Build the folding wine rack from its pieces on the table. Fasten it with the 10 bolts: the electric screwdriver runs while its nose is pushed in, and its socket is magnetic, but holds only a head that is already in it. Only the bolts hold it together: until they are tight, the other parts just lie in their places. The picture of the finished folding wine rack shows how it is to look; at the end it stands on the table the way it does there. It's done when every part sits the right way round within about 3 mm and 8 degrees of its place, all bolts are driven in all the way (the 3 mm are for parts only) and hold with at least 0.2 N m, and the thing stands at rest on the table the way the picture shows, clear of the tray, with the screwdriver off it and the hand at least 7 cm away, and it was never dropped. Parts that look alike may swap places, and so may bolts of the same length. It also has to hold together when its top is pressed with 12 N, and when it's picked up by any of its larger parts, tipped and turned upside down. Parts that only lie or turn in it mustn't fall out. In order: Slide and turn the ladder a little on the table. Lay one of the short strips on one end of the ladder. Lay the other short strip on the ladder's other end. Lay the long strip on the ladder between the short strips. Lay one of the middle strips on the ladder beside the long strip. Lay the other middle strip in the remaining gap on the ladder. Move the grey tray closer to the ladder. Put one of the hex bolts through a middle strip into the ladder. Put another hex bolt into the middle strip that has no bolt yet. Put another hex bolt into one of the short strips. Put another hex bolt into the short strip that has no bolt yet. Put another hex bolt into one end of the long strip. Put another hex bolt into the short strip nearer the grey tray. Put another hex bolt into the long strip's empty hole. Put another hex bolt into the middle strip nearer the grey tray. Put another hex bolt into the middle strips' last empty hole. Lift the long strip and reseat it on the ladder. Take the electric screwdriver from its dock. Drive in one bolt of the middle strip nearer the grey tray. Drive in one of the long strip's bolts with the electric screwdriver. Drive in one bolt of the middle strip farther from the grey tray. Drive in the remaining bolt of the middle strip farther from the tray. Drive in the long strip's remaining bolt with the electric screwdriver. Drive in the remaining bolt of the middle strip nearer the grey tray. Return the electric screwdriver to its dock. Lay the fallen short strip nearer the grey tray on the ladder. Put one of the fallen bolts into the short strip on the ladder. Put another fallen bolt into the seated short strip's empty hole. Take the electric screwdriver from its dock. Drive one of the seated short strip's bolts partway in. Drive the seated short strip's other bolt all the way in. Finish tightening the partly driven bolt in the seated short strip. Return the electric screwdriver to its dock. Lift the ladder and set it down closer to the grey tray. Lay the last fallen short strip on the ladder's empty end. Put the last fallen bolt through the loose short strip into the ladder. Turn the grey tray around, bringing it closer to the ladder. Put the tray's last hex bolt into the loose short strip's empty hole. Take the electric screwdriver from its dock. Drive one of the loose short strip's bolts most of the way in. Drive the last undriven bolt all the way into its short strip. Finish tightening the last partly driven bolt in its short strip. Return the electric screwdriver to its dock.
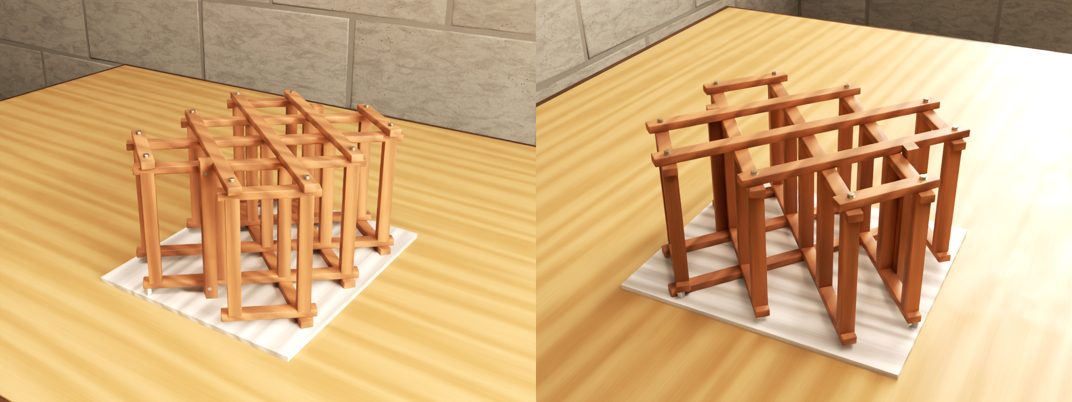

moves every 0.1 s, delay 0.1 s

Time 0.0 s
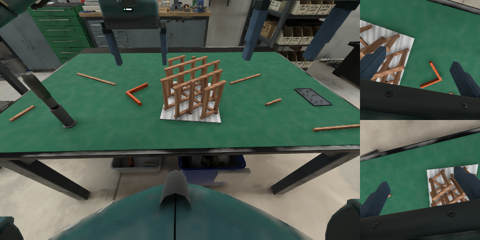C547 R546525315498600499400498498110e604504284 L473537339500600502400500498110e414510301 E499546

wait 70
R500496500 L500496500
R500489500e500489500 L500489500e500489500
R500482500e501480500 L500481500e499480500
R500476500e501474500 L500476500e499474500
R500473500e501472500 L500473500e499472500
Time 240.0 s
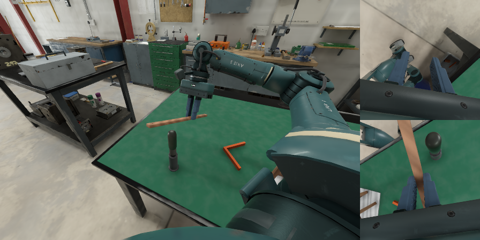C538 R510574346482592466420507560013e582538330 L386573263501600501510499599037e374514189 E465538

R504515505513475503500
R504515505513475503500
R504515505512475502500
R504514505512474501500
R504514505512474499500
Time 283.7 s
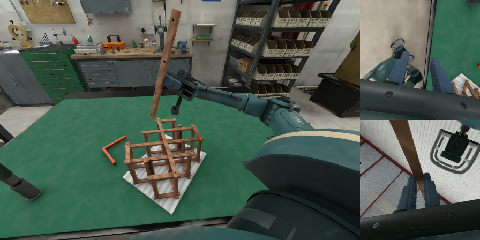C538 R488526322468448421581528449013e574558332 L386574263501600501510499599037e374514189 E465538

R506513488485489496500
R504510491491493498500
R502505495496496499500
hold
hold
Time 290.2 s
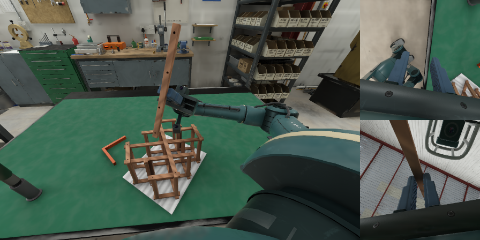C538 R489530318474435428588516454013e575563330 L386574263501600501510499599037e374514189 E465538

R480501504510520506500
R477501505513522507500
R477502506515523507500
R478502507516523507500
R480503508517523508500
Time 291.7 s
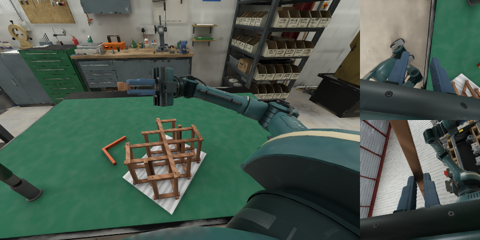C538 R466533328425474439497593465013e574561331 L386574263501600501510499599037e374515189 E465538

R499499503524508513500
R501497501524506513500
R503497499524505513500
R505497498525504514500
R506498497525502514500
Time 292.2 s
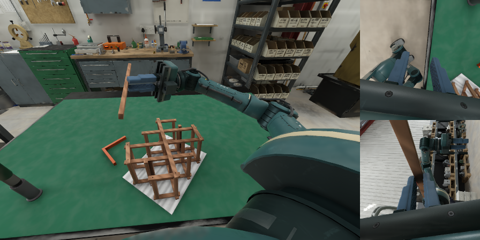C538 R466532328422484439472595510013e574561331 L386574263501600501510499599037e374515189 E465538

R508498495525500515500
R509497494525498515500e499498501
R511498493524496515500
R513498493523495515500
R514499492523494516500
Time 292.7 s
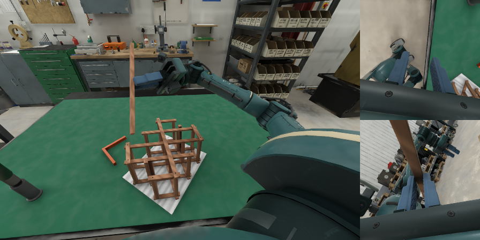C538 R471531325426492433450574545013e573561331 L386574263501600501510499599037e374515189 E465538

R516499490523493516500
R517500490522492516500
R519500490521491517500
R520501490521490517500
R522501490520489517500
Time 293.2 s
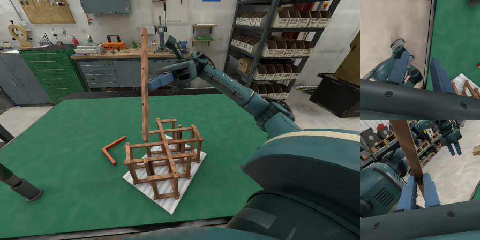C538 R479532320437502422427532560013e572562332 L386574263501600501510499599037e374515189 E465538

R522501491519488516500e499498501
R521501493516488515500
R517501495513490512500
R511501497508493508500
R505500498504497504500
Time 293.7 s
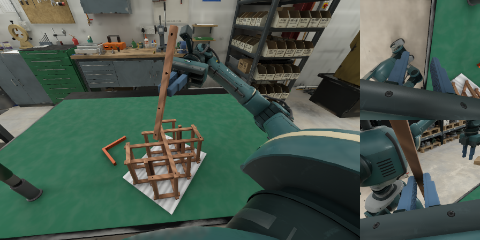C538 R491533316452513413412489547013e571562332 L386574263501600501510499599037e374515189 E465538

R502500499501499501500
hold
hold
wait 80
R499500500
R499502500500500497500
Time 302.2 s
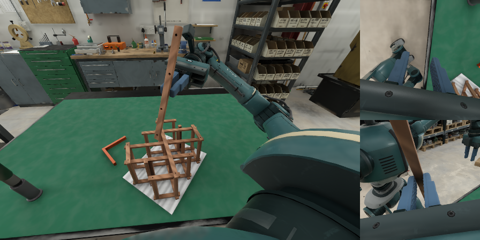C538 R492533316453514413412487545013e571563332 L386574263501600501510499599037e374515189 E465538

R498505501500500493500
R496510502499501486500
R494514502498501480500
R493517503499502476500
R492519504499503473500
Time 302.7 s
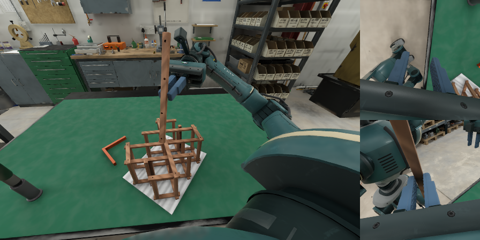C538 R490537317456521413411505546013e569561333 L386574263501600501510499599037e374515189 E465538

R492519503499504472500
R492519503500505472500
R492519504501506472500
R492519505501507473500
R492520504501508473500
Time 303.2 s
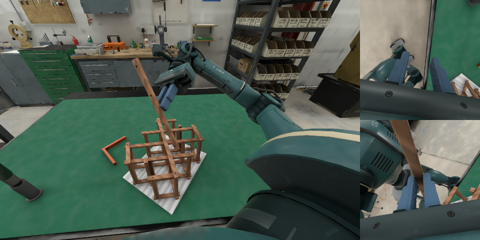C538 R486546318465540415428547551013e564556336 L386574263501600501510499599037e374515189 E465538

R493519504501509473500
R493519504502510474500
R492519504503511474500
R492519504503511475500
R492518504504512475500
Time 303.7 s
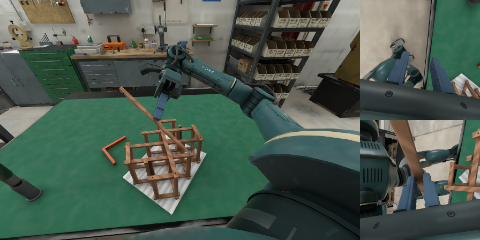C538 R482556320475556421468572562013e559553338 L386574263501600501510499599037e374515189 E465538

R492519504504513475500
R493519505505513475500
R493518505505514476500e489489503
R492518505506515477500
R492518505507515478500
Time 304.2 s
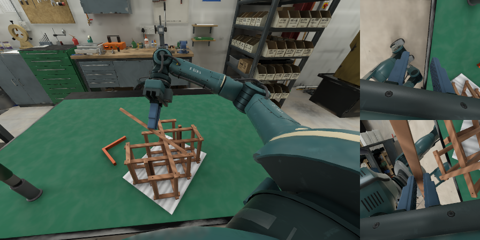C538 R478565323487571430518571568013e553548340 L386574263501600501510499599037e374515189 E465538

R492518505507516478500
R493518505508517478500
R493518505508517479500
R493518505509518480500
R493518505509518481500
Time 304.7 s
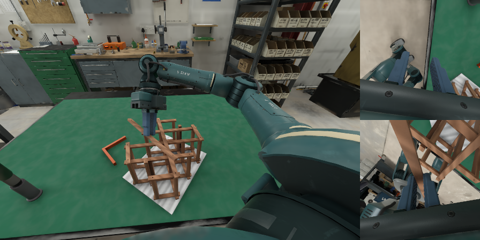C538 R474574325499581441559548565013e545545341 L386574263501600501510499599037e374515189 E465538

R493518505510518482500
R493518505511519482500
R493519505512520482500
R494520505511519484500
R496520503507511491500
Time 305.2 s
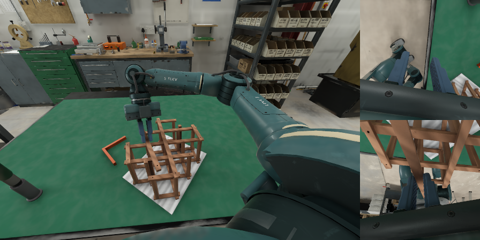C538 R469584327511589455589512544013e538542341 L386574263501600501510499599037e374515189 E465538

R498518502
R500513501
R500507500
hold
hold
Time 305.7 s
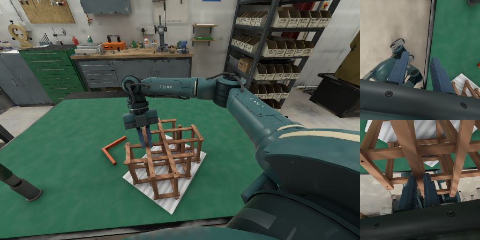C538 R468593329515591460595498532013e535544341 L386574263501600501510499599037e374515189 E465538

hold
R500500500
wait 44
R500501500500501500500
R500503501
R500505501
R500507501500501500500
R499507500
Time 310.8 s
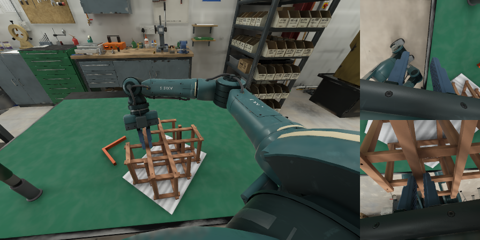C538 R468594329515591460595498532013e535545341 L386574263501600501510499599037e374515189 E465538

R499506500
R499504500
hold
R500502500
hold
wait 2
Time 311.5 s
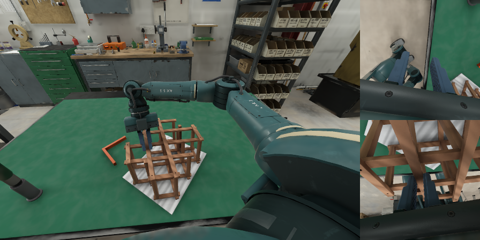C538 R467597329515590460595498531013e535546341 L386574263501600501510499599037e374515190 E465538

hold
hold
hold
hold
hold
hold
hold
hold
hold
hold
hold
hold
hold
hold
hold
hold
hold
hold
hold
hold
hold
hold
hold
hold
hold
hold
hold
hold
hold
hold
hold
hold
hold
hold
R500502500
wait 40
R500501501500500500521
hold
hold
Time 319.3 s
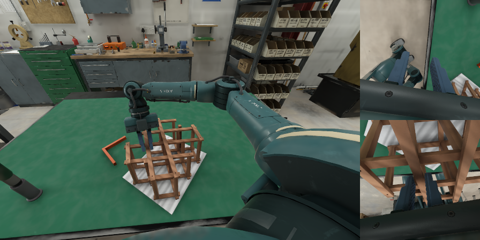C538 R467597329515591460595498531022e535546341 L386574263501600501510499599037e374515189 E465538

hold
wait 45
R500498499
R501496499
R501490500
R501485500
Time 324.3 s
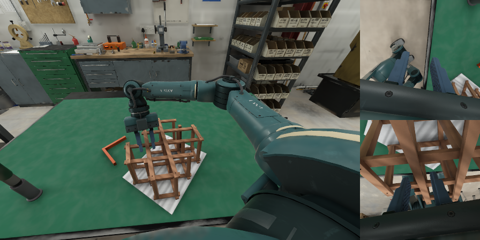C538 R468596329515591460595498531034e535546341 L386574263501600501510499599037e374515189 E465538

R500481500
R500479500
R500483500
R500490500
R500496500
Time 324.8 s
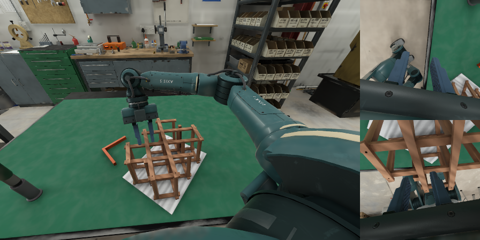C538 R468587329514591460595498531034e536542341 L386574263501600501510499599037e374515189 E465538

hold
hold
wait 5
B499498495
B496495484
B491490469
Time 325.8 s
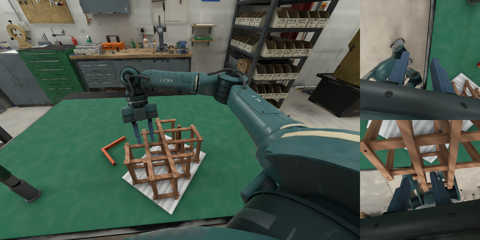C538 R468586329515591460595498531034e535541341 L386574263501600501510499599037e375515189 E465538

B486485454
R501499500 B483481442
B481479434
B479477429
B478476426
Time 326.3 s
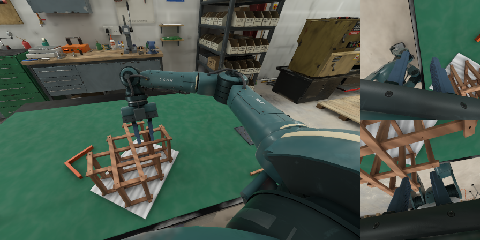C538 R468586329515591460595498531034e531541342 L386574263501600501510499599037e374515186 E465538

B478477426
B479478430
B482480437
B485484448
B489488460
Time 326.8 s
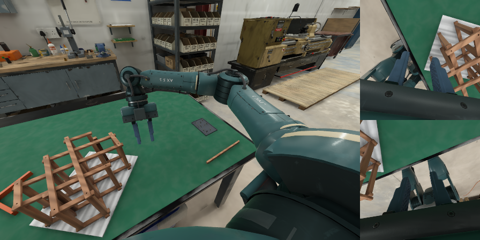C538 R467586329514591460595499531034e532541342 L386574263501600500510499599037e373515187 E465538

R499500499500500500500 B493492474
B497496489
hold
hold
hold
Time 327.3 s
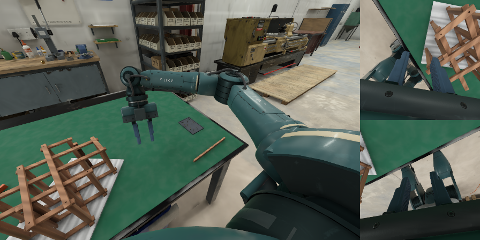C538 R468586329514591460595499531034e536541341 L386574263501600501510499599037e374515190 E465538

hold
hold
hold
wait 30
R500500500500500500516
R502501501500501499500
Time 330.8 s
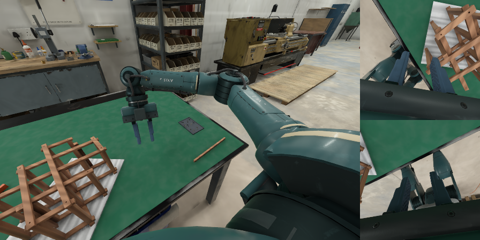C538 R468586329514591460595499531034e536541341 L386574263501600501510499599037e374515189 E465538

R505504503500503498500
R513509508501507495500
R521515513502512492500
R528520518503516489500
R533523520503519488500
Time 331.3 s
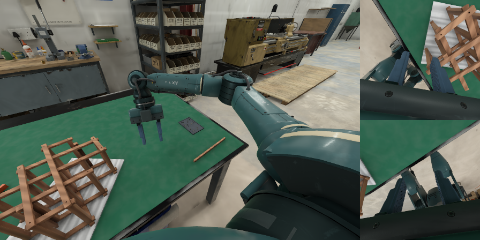C538 R474591333517590460598490518050e539542341 L386574263501600501510499599037e374515189 E465538

R536524522503520486500
R536524522504520486500
R535525522505519486500
R536526523505519486500
R536525523505519487500
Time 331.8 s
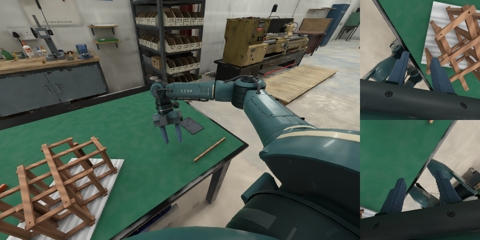C538 R492604344524588458592466482050e550545341 L386574263501600501510499599037e374515189 E465538

R537525523506520486500
R536524522506520486500
R534524521506519486500
R534525520507519486500
R531525517507518487500
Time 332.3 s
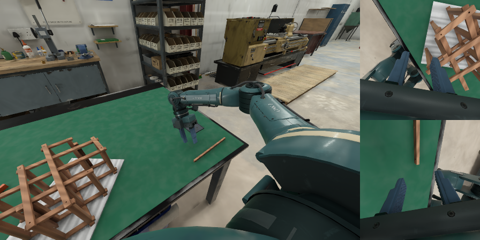C538 R511618356531585457568448447050e556549339 L386574263501600501510499599037e374515189 E465538

R525524510505513490500
R517521503
R511515499
R506509498
R502504498
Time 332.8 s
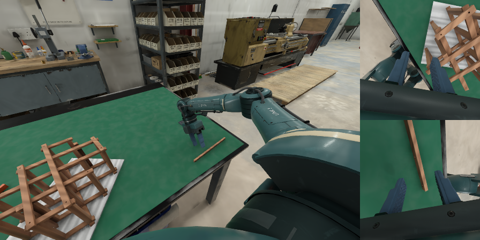C538 R522628360534583456552445435050e558553338 L386574263501600501510499599037e374515189 E465538

hold
R500500500501500500500
hold
hold
hold
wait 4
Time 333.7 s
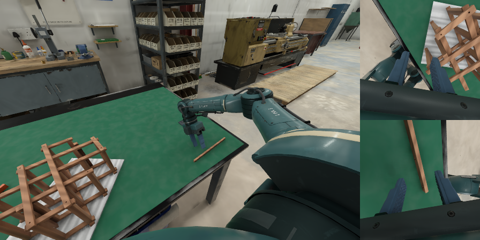C538 R522629359534584457553445435050e559553338 L386574263501600501510499599037e374515189 E465538

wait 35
R500500500500500500480
R501501499502500502500
R502503499505500504500
R505505498510500508500
R508507497515500513500
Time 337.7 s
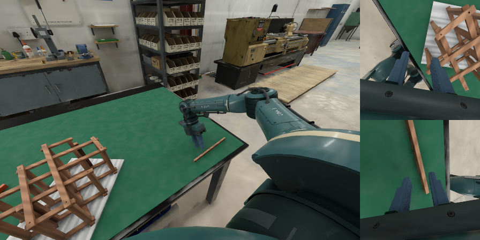C538 R523630359531587462555451432030e561553338 L386574263501600501510499599037e374515189 E465538

R510509496520500517500
R510509495522500518500
R508510496519500516500
R506511497513500512500
R503513498507500506500
